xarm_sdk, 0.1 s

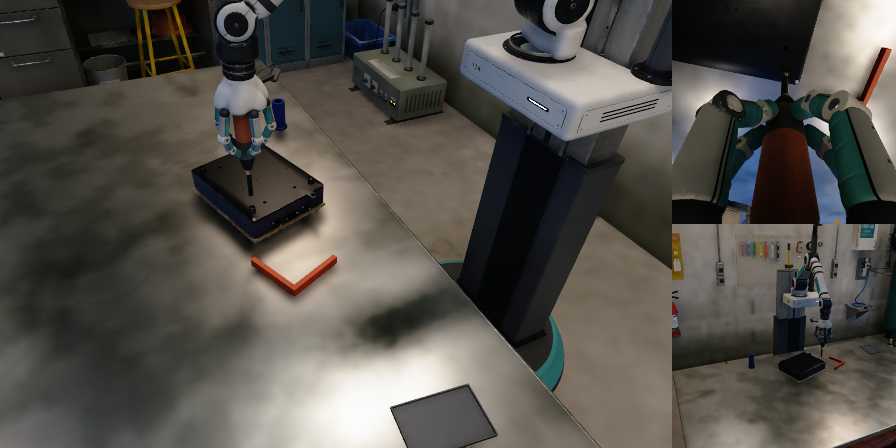R 660 -128 236, 2 0 -100, 42 91 1, 30, tips 0 -22 146, 22 -7 145, 14 19 146, -14 19 146, -22 -7 146. Base. Camera 874 729 773, -34 -68 -65, -90 43 2
arm.set_servo_cartesian([659.5, -128.2, 235.7, 179.5, 1.3, 155.1])
arm.set_gripper_position(163)
arm.move_thumb(0.0, -22.3, 146.4)
arm.move_index(22.1, -7.3, 145.5)
arm.move_middle(14.3, 19.0, 146.2)
arm.move_ring(-13.6, 19.1, 146.3)
arm.move_little(-21.5, -6.6, 146.2)
base.move(0.0, 0.0, 0.0)

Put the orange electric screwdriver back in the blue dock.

arm.set_servo_cartesian([642.7, -159.6, 244.1, 179.6, 1.2, 152.0])
arm.set_gripper_position(83)
arm.move_thumb(-3.0, -0.2, 134.2)
arm.move_index(0.6, -0.3, 133.8)
arm.move_middle(-6.1, -4.0, 127.8)
arm.move_ring(5.0, -10.2, 122.9)
arm.move_little(10.3, 4.5, 123.2)
base.move(0.0, 0.1, 0.0)
